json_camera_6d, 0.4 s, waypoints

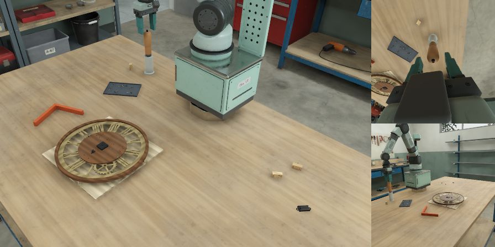R -170 -415 1460, -2 79 62, 70 -43 57, 58. Camera 791, 2 -79 -62
{"arm": {"position": [-0.170, -0.415, 1.460], "rotation": [-0.710, -0.445, 0.546, 0.704, -0.427, 0.568], "gripper": 0.058}}

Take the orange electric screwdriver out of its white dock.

{"arm": {"position": [-0.169, -0.352, 1.506], "rotation": [-0.710, -0.445, 0.546, 0.704, -0.426, 0.568], "gripper": 0.058}}
